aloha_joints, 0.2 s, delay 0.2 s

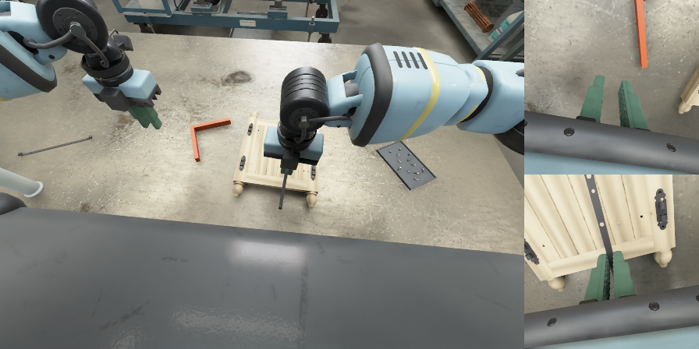R joints 119 20 -98 110 -93 83 97, 422 -34 842, 0 0 -100, -11 -99 0, 7. L joints 119 59 -85 111 -89 94 48, 480 300 910, 0 0 -100, -5 -100 0, 20. Torso joints 368. Base. Head 5 63. Camera 191 6 1249, 46 4 -89, 10 -100 0
[2.073, 1.028, -1.487, 1.929, -1.553, 1.637, 0.843, 0.18, 2.079, 0.352, -1.703, 1.925, -1.632, 1.447, 1.688, 0.06, 0.368, 0.000, 0.000, 0.000, 0.095, 1.093]

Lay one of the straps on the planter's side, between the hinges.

[2.073, 1.030, -1.487, 1.928, -1.553, 1.638, 0.842, 0.18, 2.064, 0.361, -1.677, 1.756, -1.628, 1.460, 2.025, 0.06, 0.368, 0.000, 0.000, 0.000, 0.095, 1.093]
